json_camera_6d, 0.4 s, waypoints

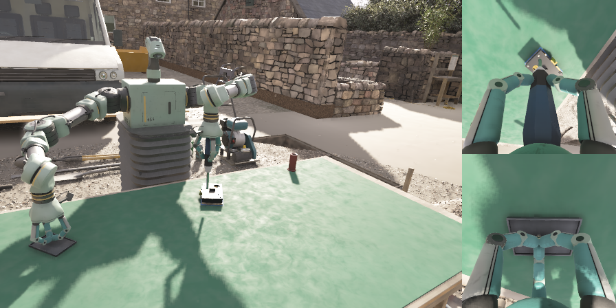R -571 276 969, -6 93 35, 64 31 -70, 0, tips 0 -9 131, 7 4 131, -6 4 130. L -87 12 1202, -7 93 37, -98 -13 14, 26, tips 0 22 144, 17 -8 144, -19 -10 144. Base. Camera 650, 7 -93 -35
{"right": {"position": [-0.571, 0.276, 0.969], "rotation": [0.762, -0.183, 0.621, 0.644, 0.309, -0.700], "gripper": 0.000, "thumb": [0.000, -0.009, 0.131], "index": [0.007, 0.004, 0.131], "middle": [-0.006, 0.004, 0.130]}, "left": {"position": [-0.087, 0.012, 1.202], "rotation": [-0.183, 0.355, -0.917, -0.981, -0.133, 0.143], "gripper": 0.026, "thumb": [0.000, 0.022, 0.144], "index": [0.017, -0.008, 0.144], "middle": [-0.019, -0.010, 0.144]}, "base": [0.000, 0.000, 0.000]}

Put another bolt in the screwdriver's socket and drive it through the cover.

{"right": {"position": [-0.570, 0.266, 0.966], "rotation": [0.762, -0.183, 0.621, 0.644, 0.309, -0.700], "gripper": 0.000, "thumb": [0.000, -0.007, 0.131], "index": [0.004, 0.002, 0.130], "middle": [-0.005, 0.003, 0.130]}, "left": {"position": [-0.087, 0.011, 1.202], "rotation": [-0.183, 0.355, -0.917, -0.981, -0.133, 0.144], "gripper": 0.011, "thumb": [0.000, -0.002, 0.131], "index": [-0.016, 0.008, 0.118], "middle": [0.015, 0.008, 0.116]}, "base": [0.000, 0.000, 0.000]}
